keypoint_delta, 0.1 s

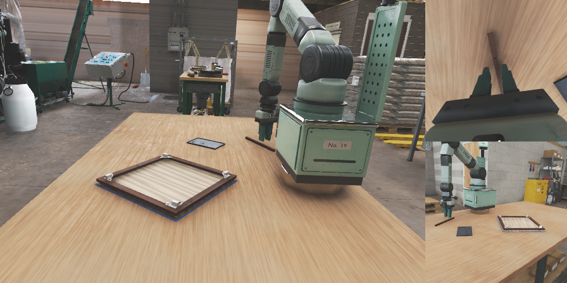R 255 353 1262, 1 100 0, -88 1 -48, 26. Camera 396, 2 29 96, 100 -5 0

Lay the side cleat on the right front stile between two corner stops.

R499503501
